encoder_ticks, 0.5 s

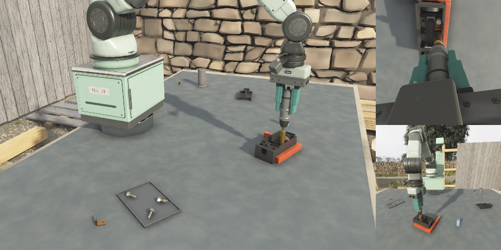R joints 7 51 13 86 -14 45 -69, 556 -20 155, 0 0 -100, 99 -17 0, 30. Camera 638 -919 476, -36 84 -40, 92 39 -1
2127,2627,2192,3024,1886,2561,1263,30

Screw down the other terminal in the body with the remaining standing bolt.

2128,2631,2189,3013,1881,2556,1262,20
